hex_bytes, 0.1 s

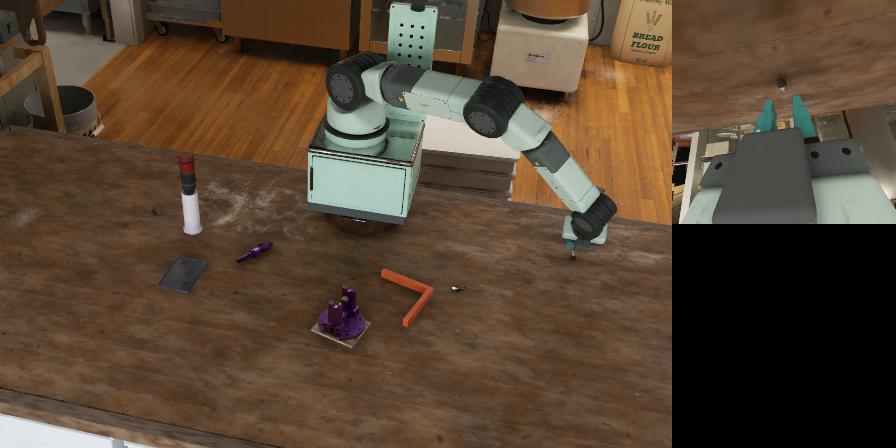R 619 1176 1538, 14 82 56, -97 0 24, 26. Camera 1228, 2 59 81, 100 -3 0

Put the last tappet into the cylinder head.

8157F780C800800800B8A
